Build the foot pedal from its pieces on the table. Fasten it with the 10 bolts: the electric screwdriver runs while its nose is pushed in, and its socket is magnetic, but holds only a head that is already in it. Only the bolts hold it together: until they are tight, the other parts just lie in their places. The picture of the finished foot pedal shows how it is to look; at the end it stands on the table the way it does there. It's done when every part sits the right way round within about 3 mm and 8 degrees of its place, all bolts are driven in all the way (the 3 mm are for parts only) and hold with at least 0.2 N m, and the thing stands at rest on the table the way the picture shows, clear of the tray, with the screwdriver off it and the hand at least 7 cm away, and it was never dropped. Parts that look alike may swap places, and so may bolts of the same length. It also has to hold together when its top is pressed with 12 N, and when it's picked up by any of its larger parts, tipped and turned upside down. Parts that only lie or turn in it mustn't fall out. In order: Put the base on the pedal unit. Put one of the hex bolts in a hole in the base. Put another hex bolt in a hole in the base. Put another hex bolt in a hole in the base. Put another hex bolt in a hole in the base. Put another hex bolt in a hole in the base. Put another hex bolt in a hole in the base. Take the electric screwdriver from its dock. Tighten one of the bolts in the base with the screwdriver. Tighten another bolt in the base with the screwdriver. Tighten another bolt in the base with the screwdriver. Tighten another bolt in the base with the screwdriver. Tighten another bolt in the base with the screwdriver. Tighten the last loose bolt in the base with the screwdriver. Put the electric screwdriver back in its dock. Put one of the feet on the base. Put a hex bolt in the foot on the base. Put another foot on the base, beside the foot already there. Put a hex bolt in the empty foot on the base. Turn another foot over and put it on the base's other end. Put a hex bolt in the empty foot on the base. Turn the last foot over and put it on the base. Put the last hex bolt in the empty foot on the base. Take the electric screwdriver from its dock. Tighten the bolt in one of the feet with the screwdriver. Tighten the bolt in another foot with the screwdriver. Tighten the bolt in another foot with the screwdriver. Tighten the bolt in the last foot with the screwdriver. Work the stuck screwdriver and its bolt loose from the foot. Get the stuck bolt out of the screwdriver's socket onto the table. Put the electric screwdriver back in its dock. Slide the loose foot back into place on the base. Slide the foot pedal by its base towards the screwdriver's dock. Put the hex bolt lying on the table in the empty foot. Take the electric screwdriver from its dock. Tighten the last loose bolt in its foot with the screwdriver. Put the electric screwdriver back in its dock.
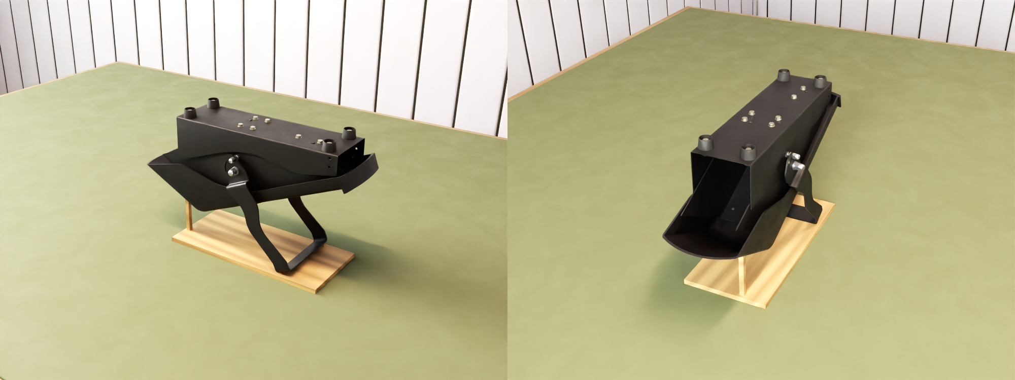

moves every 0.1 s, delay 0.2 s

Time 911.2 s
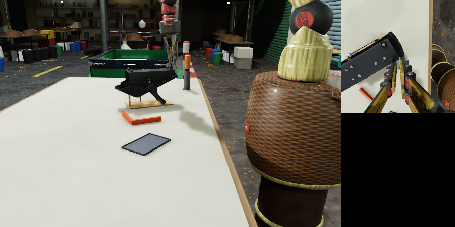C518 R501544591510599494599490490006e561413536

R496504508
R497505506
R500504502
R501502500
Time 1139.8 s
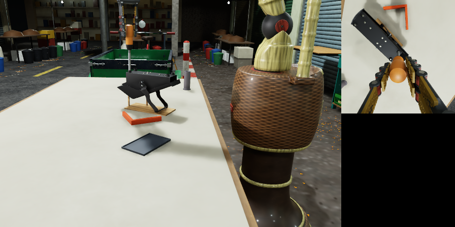C518 R456512573497600502407498463036e556410570

hold
hold
hold
hold
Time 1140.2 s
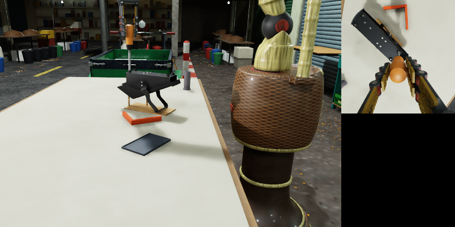C518 R456512573497600502407498463036e556410570

hold
hold
hold
hold
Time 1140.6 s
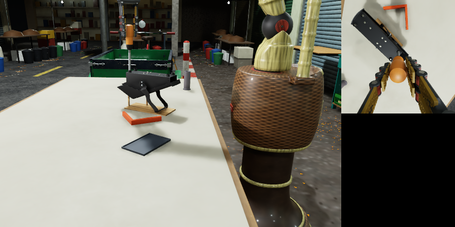C518 R456512572497600503407498463036e556410570

R504502500
hold
hold
hold
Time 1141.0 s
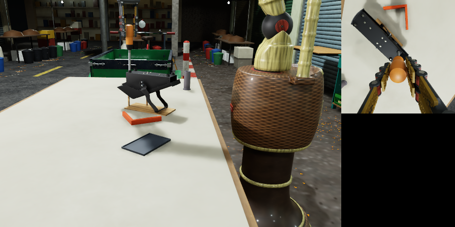C518 R456512573497600502407498463036e556410570

hold
hold
hold
hold
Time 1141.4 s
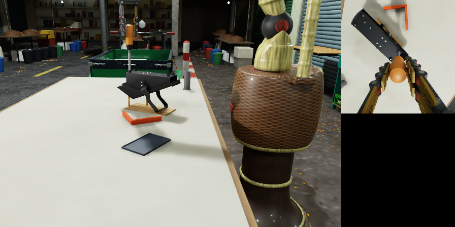C518 R456512572497600502407498463036e557410570

hold
hold
hold
hold
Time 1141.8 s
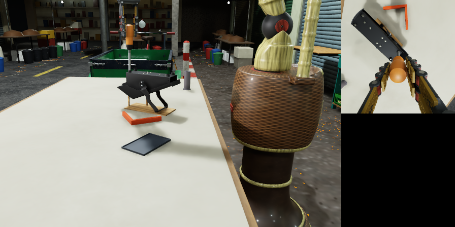C518 R456512572497600503407498463036e557410570

hold
hold
hold
hold
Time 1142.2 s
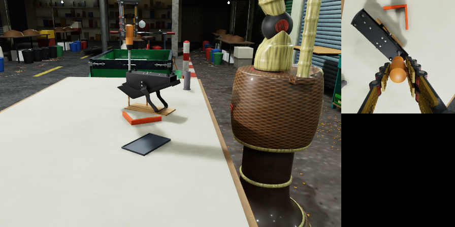C518 R456512572497600503407498463036e557410570

hold
hold
hold
hold
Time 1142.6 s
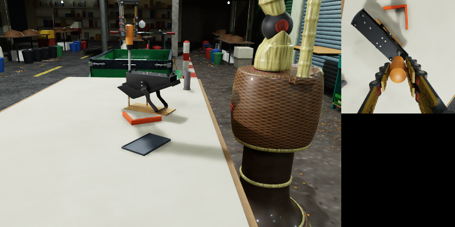C518 R456512572497600503407498463036e557410570

hold
hold
hold
hold
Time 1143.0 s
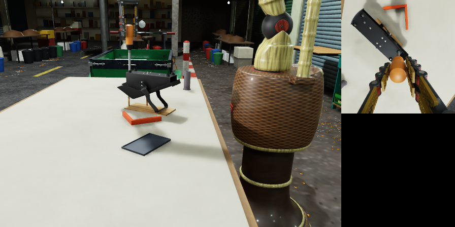C518 R456512572497600503407498463036e557410570

hold
hold
hold
hold
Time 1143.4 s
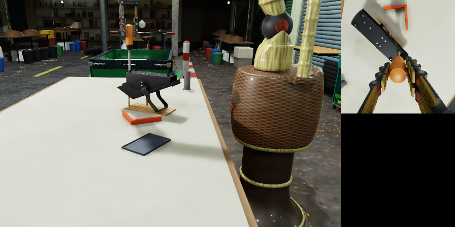C518 R456512572497600503407498463036e557410570

hold
hold
hold
hold
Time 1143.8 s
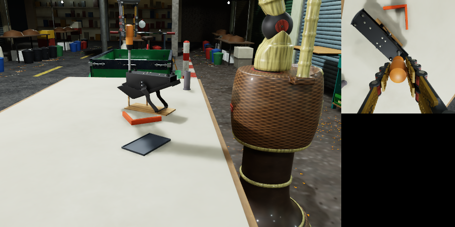C518 R456512572497600503407498463036e557410570

hold
hold
hold
hold
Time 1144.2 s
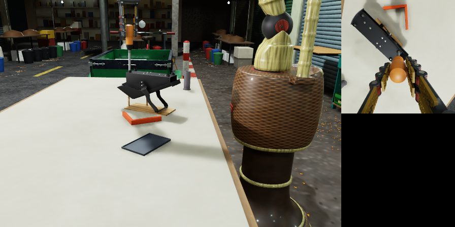C518 R456512572497600503407498463036e557410570

hold
hold
hold
hold
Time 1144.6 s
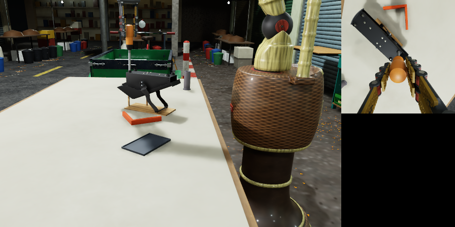C518 R456512572497600503407498463036e557410570

hold
hold
hold
hold
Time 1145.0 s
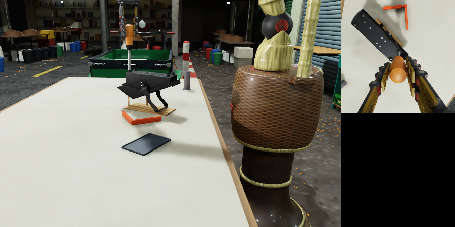C518 R456512572497600503407498463036e557410570

hold
hold
hold
hold
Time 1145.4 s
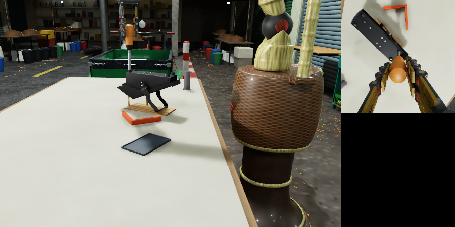C518 R456512572497600503407498463036e557410570

hold
hold
hold
hold
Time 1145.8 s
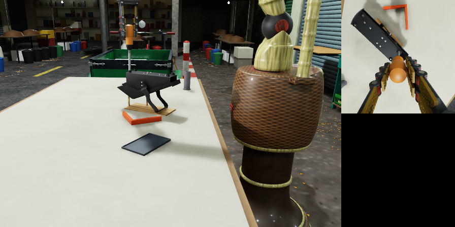C518 R456512572497600503407498463036e557410570

hold
hold
hold
hold
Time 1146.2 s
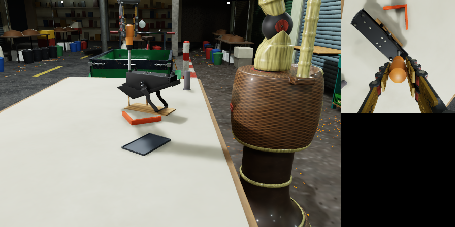C518 R456512572497600503407498463036e557410570

hold
hold
hold
hold
